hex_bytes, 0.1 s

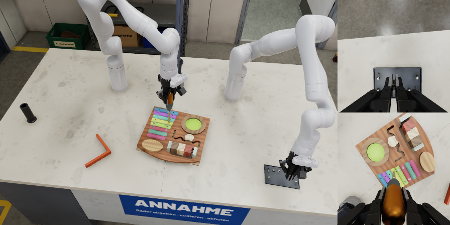R 3 894 870, 1 100 0, -73 1 -69, 34. L 513 1026 546, -4 98 -19, -98 0 20, 4. Camera 1103, 0 75 66, 100 0 0

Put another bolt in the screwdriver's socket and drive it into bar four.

800800800800800800FFF800800800800800800FFF
